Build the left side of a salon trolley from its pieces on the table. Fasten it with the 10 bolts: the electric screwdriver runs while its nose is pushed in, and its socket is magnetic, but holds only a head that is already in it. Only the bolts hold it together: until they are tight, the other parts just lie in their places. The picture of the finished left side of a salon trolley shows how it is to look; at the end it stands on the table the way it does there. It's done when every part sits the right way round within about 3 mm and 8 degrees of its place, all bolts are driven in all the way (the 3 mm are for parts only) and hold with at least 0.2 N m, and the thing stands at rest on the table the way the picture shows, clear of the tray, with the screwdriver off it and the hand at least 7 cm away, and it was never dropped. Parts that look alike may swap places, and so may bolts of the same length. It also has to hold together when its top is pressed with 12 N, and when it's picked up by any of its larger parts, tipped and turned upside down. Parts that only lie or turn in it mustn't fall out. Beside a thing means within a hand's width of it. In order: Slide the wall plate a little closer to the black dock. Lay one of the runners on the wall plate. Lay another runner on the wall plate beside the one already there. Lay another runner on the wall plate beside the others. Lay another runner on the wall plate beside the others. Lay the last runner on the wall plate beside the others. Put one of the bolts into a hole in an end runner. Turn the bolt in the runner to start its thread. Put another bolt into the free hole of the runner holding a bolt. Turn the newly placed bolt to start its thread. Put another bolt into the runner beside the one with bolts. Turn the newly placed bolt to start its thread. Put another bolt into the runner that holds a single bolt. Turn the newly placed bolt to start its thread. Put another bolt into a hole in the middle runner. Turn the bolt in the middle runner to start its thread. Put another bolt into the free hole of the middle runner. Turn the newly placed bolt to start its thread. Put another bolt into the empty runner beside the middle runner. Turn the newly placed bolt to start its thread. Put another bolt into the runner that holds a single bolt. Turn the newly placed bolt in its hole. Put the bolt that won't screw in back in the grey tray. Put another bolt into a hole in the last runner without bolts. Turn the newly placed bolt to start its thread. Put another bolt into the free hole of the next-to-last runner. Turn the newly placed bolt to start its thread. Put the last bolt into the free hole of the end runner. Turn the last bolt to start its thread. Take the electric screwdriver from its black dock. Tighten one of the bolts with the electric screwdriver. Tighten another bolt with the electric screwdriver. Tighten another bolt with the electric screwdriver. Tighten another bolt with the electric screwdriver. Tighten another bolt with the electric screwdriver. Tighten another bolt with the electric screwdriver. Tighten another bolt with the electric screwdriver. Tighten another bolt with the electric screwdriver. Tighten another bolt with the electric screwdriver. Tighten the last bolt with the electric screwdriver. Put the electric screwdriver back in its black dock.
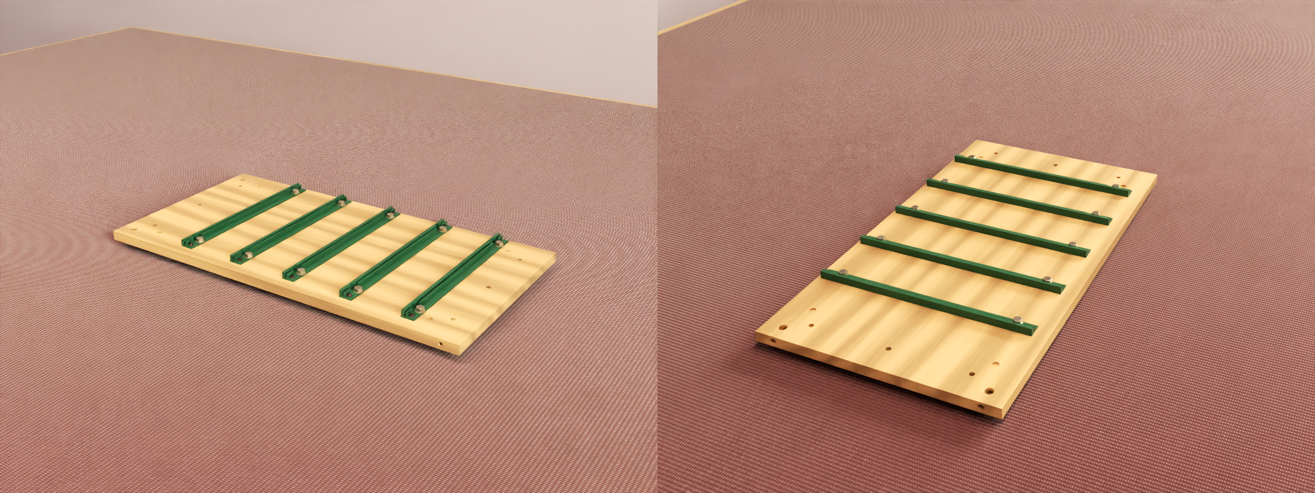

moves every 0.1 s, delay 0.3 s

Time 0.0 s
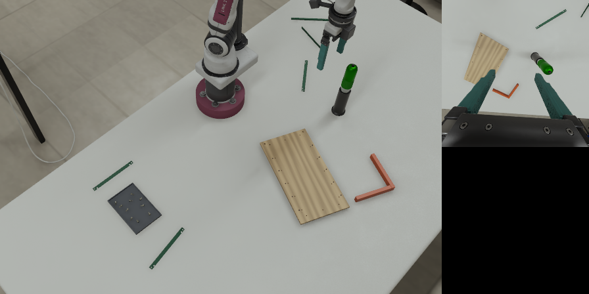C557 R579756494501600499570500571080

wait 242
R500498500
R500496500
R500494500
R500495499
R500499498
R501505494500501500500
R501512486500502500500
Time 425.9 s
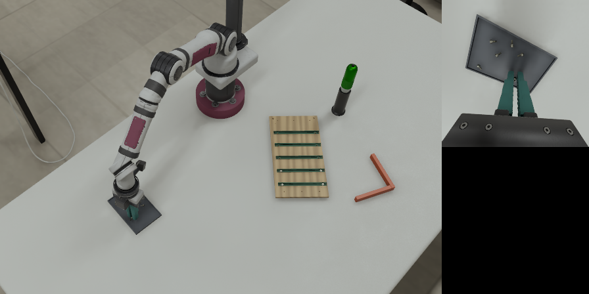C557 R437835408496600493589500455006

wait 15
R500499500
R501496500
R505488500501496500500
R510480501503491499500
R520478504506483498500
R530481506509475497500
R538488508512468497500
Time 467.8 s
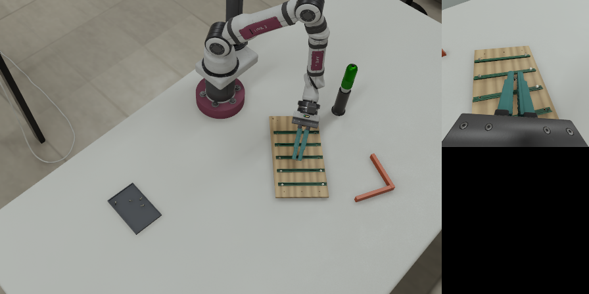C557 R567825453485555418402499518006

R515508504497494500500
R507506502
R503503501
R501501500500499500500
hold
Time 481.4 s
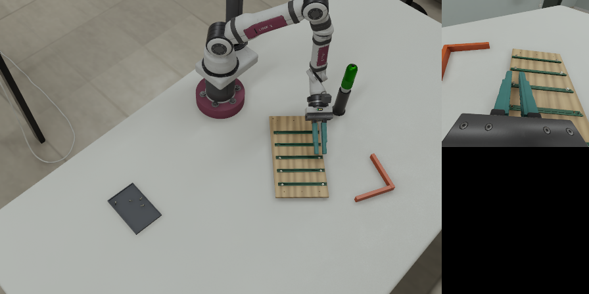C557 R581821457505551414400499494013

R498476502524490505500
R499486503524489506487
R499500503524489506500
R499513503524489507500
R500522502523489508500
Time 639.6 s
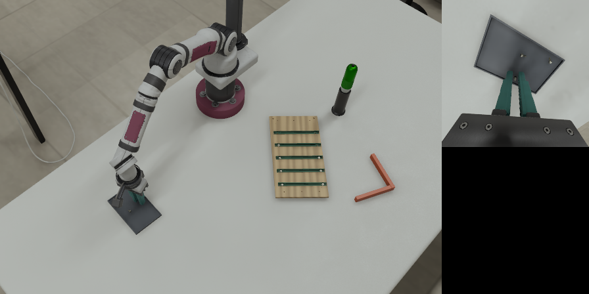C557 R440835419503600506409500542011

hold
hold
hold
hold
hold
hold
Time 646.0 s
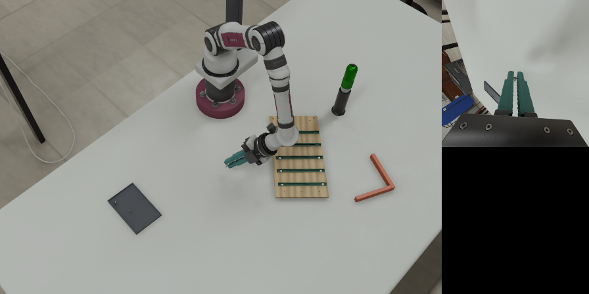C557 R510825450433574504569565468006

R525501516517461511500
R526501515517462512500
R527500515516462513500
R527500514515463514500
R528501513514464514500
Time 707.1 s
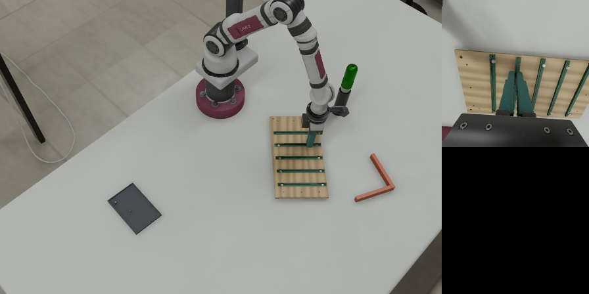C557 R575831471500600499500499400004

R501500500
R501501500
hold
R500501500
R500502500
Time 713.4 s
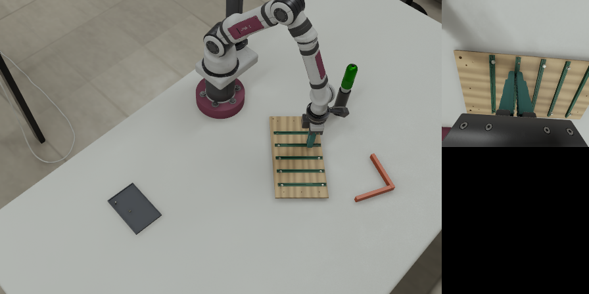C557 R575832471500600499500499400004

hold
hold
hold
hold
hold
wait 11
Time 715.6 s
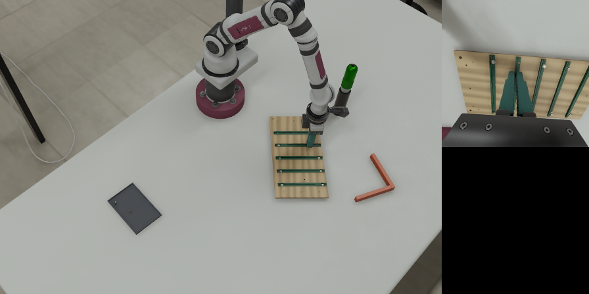C557 R575832471500600499500499400004

R500500500500500500510
hold
hold
hold
R500498500
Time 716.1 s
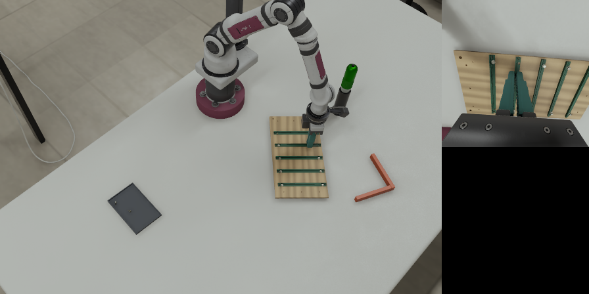C557 R575832471500600499501499400013

R499495500
R495489498500501500500
R489483494500502500500
R478484489500503500500
R467489485500505501500
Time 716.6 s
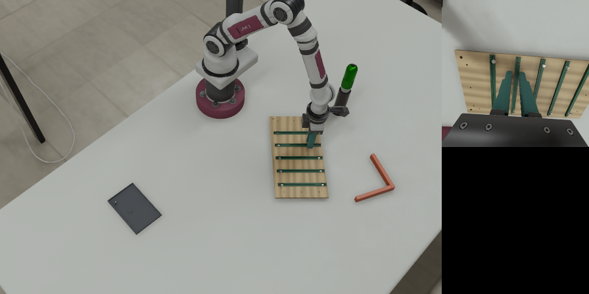C557 R575831471500600499500499400014

R459494481500506501500
R453497478500506502500
R451500477500506502500
R451501477500507502497
R451501477500507502507
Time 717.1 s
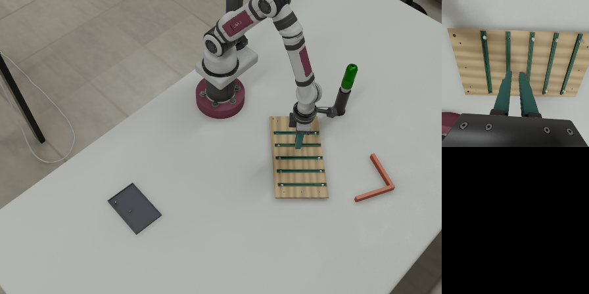C557 R559824464501600499493500400014

R452501477499507503500
R452500475499506503500
R452500473499506502500
R452500472500507502500
R452500472500507503500
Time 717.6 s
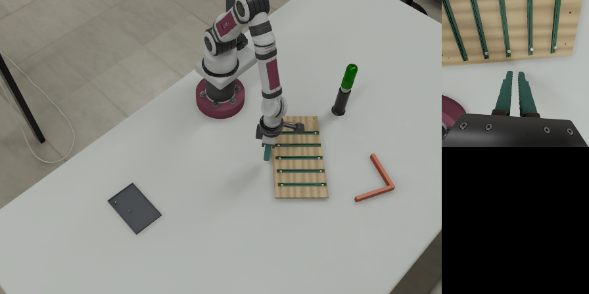C557 R537825454500600500482500402011

R452500472499506503500
R452500472499506502500
R452501473500507502500
R453501474500507503500
R451501476500506503500
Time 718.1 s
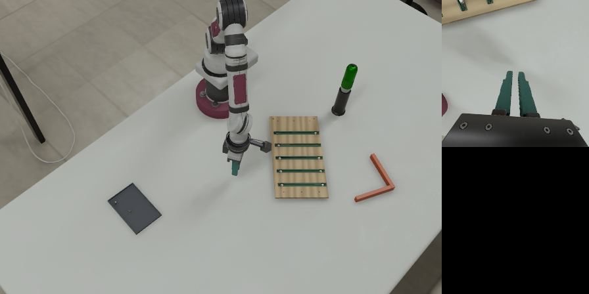C557 R509825438498600501470500405011

R450501477499506502500
R450502478499507502500
R450503479500507502500
R448505481500507502500
R447506483500506502500
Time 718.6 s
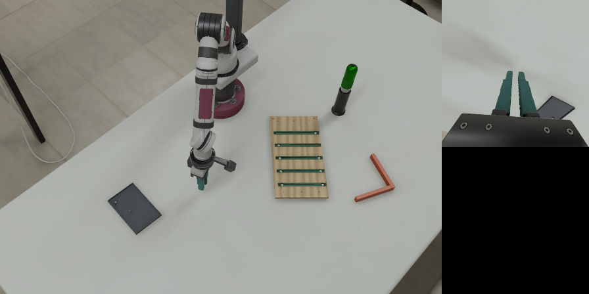C557 R484825426497600502459500409011

R447506484500506503500
R447506485499507502500
R447506487499507502500
R448506489500506502500
R455506491500505502500
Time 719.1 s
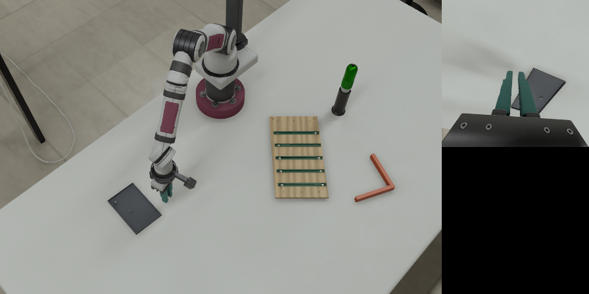C557 R460827418496600503449501414011

R464505493500504502500
R477503496499503502500
R488502498
hold
hold
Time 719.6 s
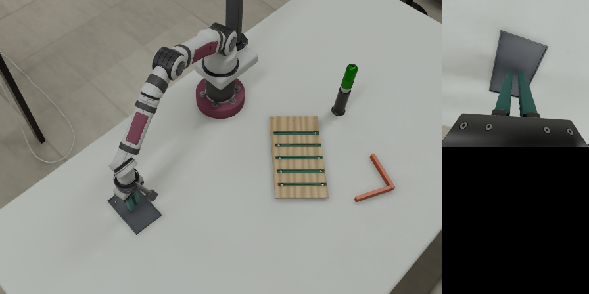C557 R435830413495600505440501420011

hold
hold
hold
R499500500
hold
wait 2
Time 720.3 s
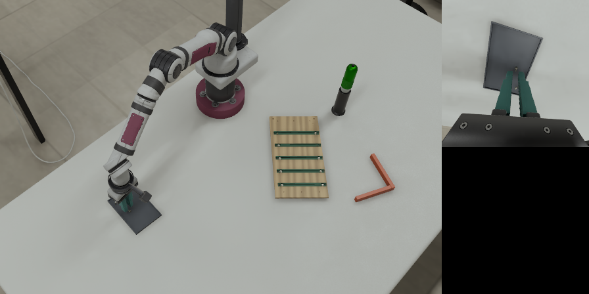C557 R433830412494600504440499420011

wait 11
R501501499
R504503497
R506505496
R507506495
R507507495
R504506496
R502506498
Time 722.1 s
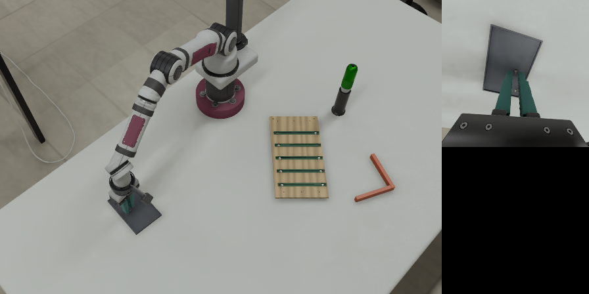C557 R435832411494600504440499420011

R500505499
R500504500
hold
hold
hold
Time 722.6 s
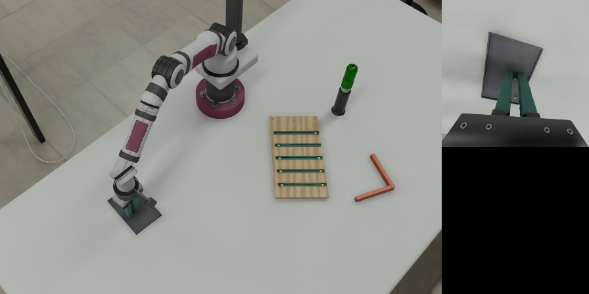C557 R436835410494600504440499420011

R500501500501500500489
hold
R500501500
hold
hold
hold
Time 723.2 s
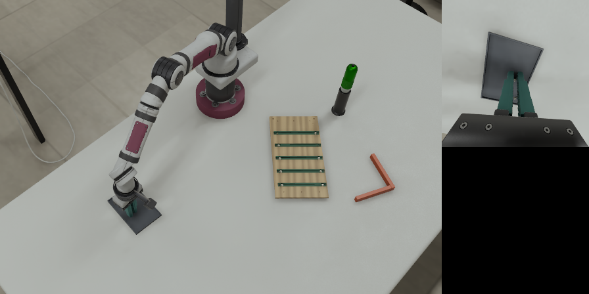C557 R436835410494600504440500420006

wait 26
R500500500
R500498500
R501493500499499500500
R505486501499496501500
R510481502501492502500
R517479505504487502500
R523482507506482502500
R529489509509477503500
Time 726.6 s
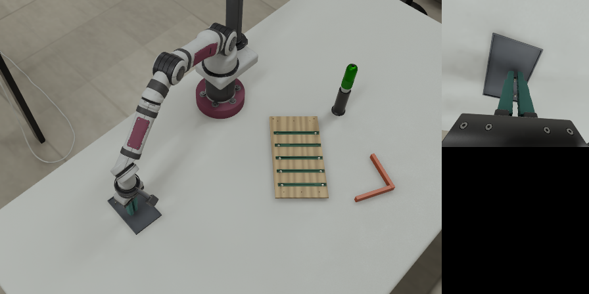C557 R439830410492600503445498417006

R533495511511474503500
R534499512512472502500
R535500513513471502500
R534500514513470502500
R534500515513470503500
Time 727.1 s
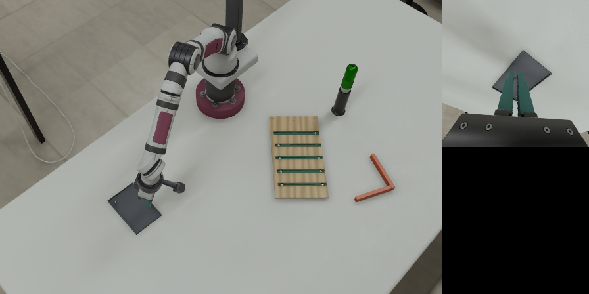C557 R454825415483598513483510402006

R534501516513470503500
R534501517514470503500
R533500517515469502500
R532500516515469503500
R532500517515468504500
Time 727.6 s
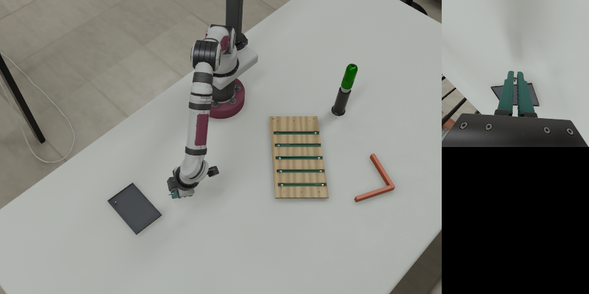C557 R470825422469593521530530409006

R532500518516467504500
R532500518516467504500
R531500519516467505500
R530500520517466506500
R530499520517465507500
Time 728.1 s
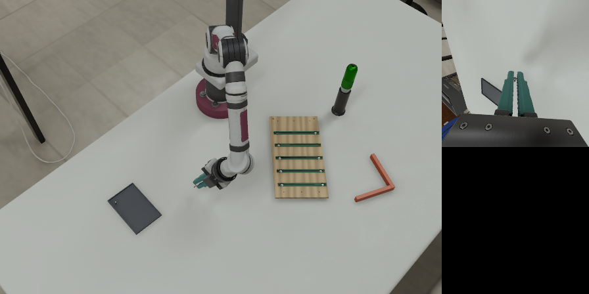C557 R488825432448583520572555457006

R530499520518465508500
R530500520518464509500
R530501521518463510500
R530500521517463511500
R530500520517462513500
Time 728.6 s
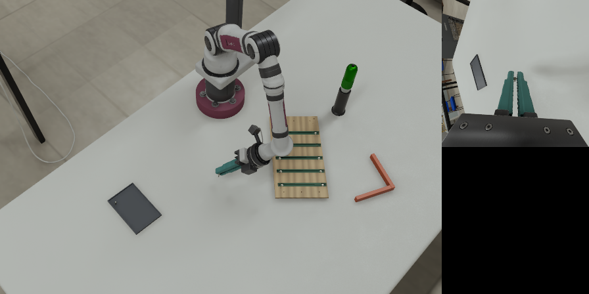C557 R502824442430571506571568518006

R531501519516461514500
R531501519515461515500
R532501518514463515500
R533501516513463516500
R533501514511464516500
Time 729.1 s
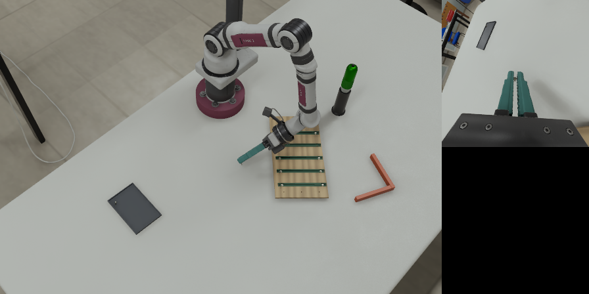C557 R520824453423555467513564576006

R533501512510466515500
R535501510508468514500
R535501509506471514500
R535501509505473513500
R536501508505474512500
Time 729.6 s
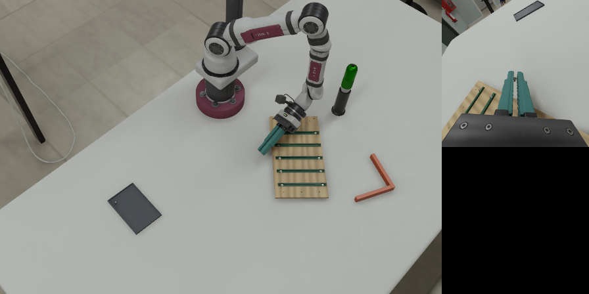C557 R537824459442545432448543573006

R536501508504475511500
R537501507503477510500
R537501507502478510500
R536501507501479510500
R536500507500480509500
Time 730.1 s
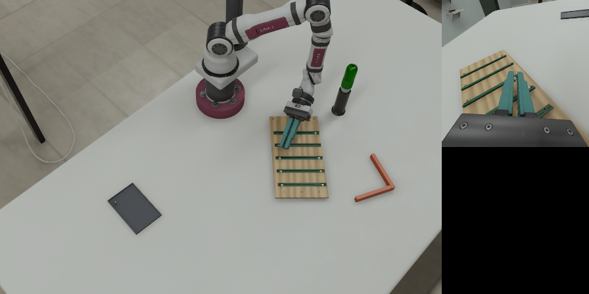C557 R556824464468540414413523543006

R535500507500481509500
R533500507500483508500
R528502507499486507500
R521503505499489505500
R513505503499493503500
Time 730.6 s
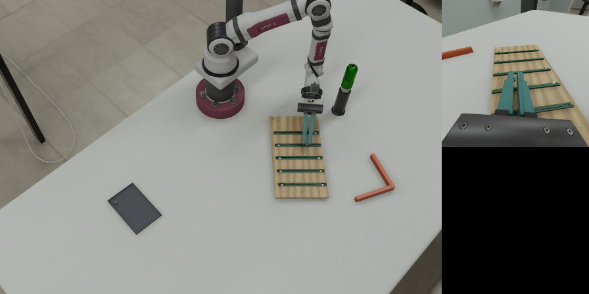C557 R574824467493538408401506510006

R507506502500496502500
R503504501
R501502500
hold
hold
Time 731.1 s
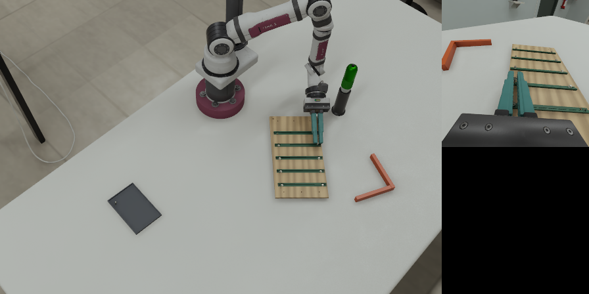C557 R581827469501536407400500499006

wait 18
R500501500
R500501499
R499501499
R499501500
R500502500
hold
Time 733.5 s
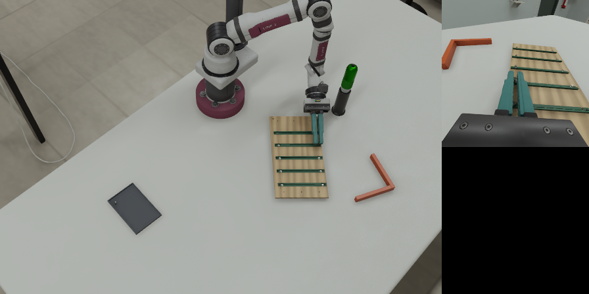C557 R581827469501537407400500499006

R500502500
hold
R500501500
hold
hold
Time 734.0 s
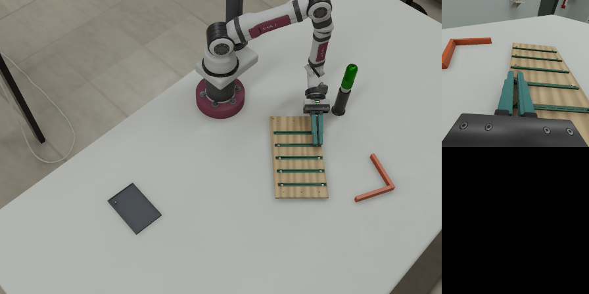C557 R581828469501537407400500499006

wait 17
R500501500
R500502500
R500502500
R500502499
hold
R501501500
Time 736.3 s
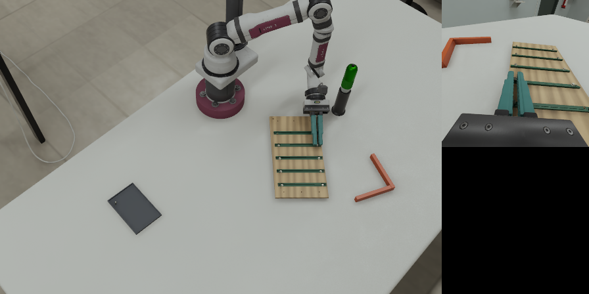C557 R581829469501537407400500499006

hold
R500501501
R500501501500500500500
R499501500
R499500499
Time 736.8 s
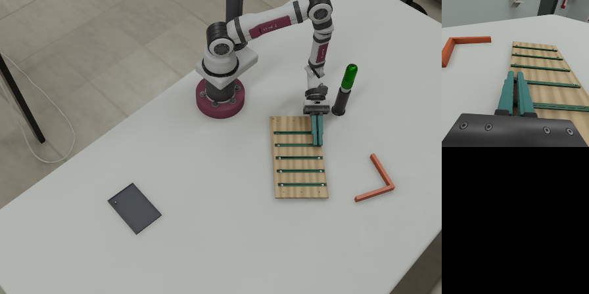C557 R581829469501536407400500499006

R500500499
hold
R501501500
hold
R500500500
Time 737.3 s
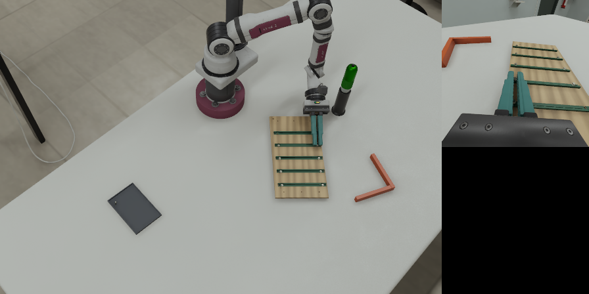C557 R581829469501537407400500499006

hold
hold
hold
hold
hold
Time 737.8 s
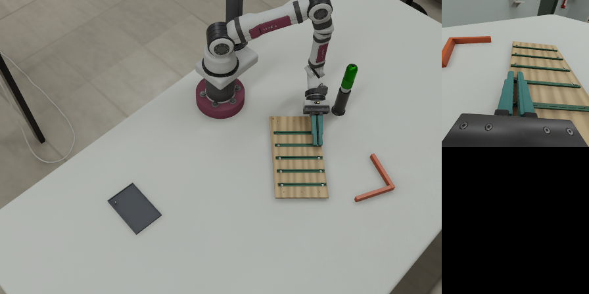C557 R581829469501537407400500499006

hold
hold
hold
hold
hold
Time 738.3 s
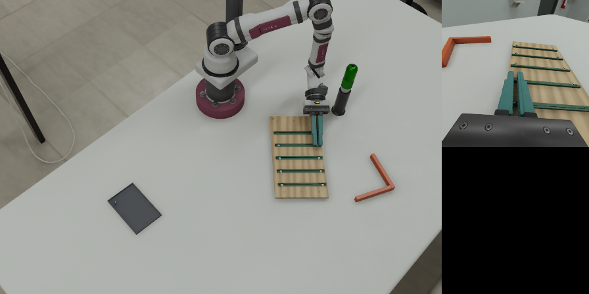C557 R581829469501537407400500499006

hold
hold
hold
hold
hold
